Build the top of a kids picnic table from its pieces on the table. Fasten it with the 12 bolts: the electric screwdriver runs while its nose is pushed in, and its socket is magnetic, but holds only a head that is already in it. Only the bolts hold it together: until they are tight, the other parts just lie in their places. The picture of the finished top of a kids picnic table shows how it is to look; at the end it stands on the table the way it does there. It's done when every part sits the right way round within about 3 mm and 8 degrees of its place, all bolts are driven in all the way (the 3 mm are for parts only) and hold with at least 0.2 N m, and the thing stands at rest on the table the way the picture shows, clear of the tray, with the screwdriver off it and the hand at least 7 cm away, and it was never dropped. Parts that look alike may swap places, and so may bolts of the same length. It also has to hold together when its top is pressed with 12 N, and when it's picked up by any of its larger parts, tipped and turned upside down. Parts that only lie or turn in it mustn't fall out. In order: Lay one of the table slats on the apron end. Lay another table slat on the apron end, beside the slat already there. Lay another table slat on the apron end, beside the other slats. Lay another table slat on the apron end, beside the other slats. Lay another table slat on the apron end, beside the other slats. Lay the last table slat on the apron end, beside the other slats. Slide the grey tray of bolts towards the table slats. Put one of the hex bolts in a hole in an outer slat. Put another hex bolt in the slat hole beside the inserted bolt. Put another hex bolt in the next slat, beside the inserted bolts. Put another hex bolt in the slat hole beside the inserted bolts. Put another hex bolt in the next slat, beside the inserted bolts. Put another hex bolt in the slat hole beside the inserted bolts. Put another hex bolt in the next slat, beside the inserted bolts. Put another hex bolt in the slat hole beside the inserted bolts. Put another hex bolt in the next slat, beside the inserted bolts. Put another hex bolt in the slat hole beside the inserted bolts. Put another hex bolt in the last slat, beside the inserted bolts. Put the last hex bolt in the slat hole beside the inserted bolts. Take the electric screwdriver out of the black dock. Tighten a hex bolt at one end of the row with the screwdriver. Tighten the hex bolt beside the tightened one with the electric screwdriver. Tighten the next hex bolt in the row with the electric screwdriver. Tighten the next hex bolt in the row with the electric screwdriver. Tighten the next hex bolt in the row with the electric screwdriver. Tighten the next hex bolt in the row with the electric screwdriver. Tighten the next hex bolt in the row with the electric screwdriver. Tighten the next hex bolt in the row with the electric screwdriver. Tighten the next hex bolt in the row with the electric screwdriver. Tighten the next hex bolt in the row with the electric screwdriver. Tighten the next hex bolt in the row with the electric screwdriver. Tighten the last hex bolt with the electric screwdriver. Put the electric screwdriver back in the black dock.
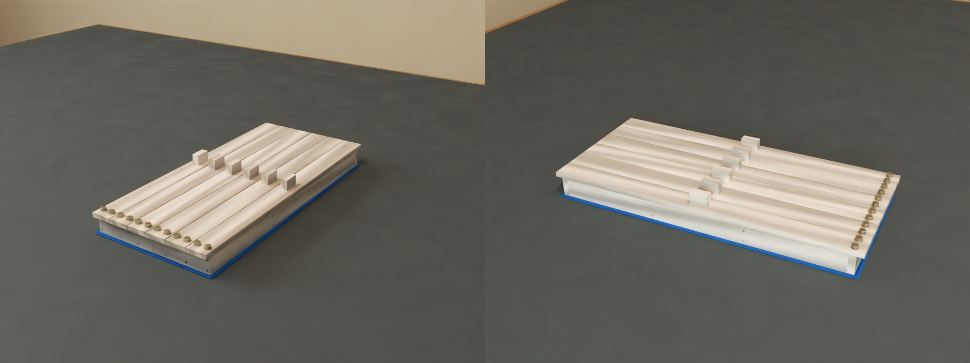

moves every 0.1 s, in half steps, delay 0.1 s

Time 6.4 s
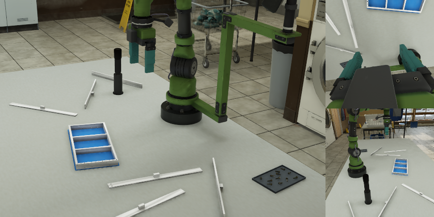C523 R483616600500600500450500587094e517562670

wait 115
R501502498500502500500
R503508492500508500500
R505520484500520500460
R510534473500534500460
R514550459500546500460
R517562451500558500500
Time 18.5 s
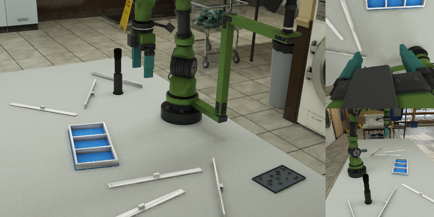C523 R484622595500600500469500595094e515563665

R518570445500566500460
R519576444500568500470
R519580444497566501500
R519582444497566501500
R518584445498566499500
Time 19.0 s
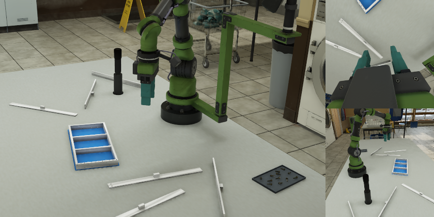C523 R489640582500600501524499597046e513566653

R516584446499564502500
R517586447499564502500
R517588447497562501500
R515586450497558501500
R514578456498552499500
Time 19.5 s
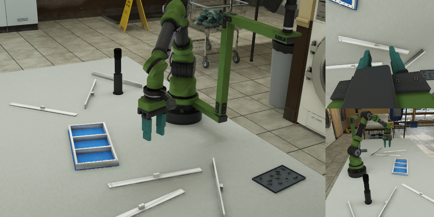C523 R495667565500600501579500562046e512577632

R511564464500544500500
R509544475499530502500
R505526484497516501500
hold
R498502499500502500500
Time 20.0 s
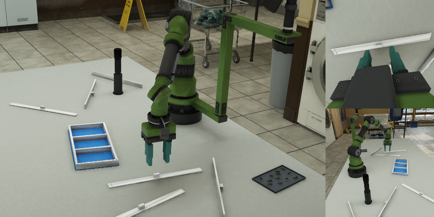C523 R497680558500600500593500536046e513584624

hold
hold
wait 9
R500500500500500500488
R500504500
R501512498
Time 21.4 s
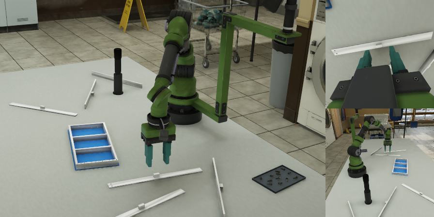C523 R497680558500600500594500535046e513584624

R499526497
R497536498
R496540500
R498536499
R500526500
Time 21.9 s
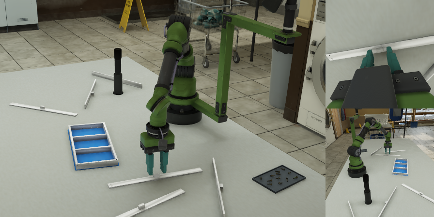C523 R497689558500600500594500535034e513588620

R500516500
hold
R500502500
R500500500500500500466
hold
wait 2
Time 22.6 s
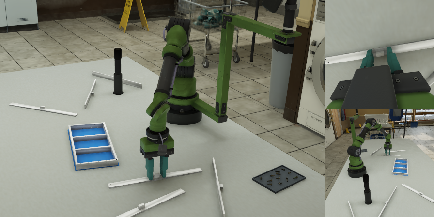C523 R497692558500600500594500535033e512589619

hold
hold
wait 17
R500498500
R499490502
R500480504
